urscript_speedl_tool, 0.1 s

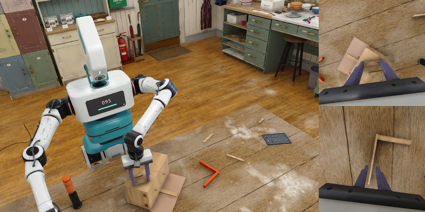R -446 1038 509, 0 100 0, -27 0 96, 30. L -162 927 787, -1 100 0, -96 0 -29, 60. Base. Camera 1854, -4 55 84, 100 8 0

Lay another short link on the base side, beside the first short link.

speedl(in_tool([0.000, 0.000, 0.000, 0.00, 0.00, 0.00]), a=5) # right
rq_move(196) # right
speedl(in_tool([0.008, 0.010, 0.019, 0.00, 0.00, 0.00]), a=5) # left
rq_move(155) # left
set_base([0.000, 0.000, 0.00])
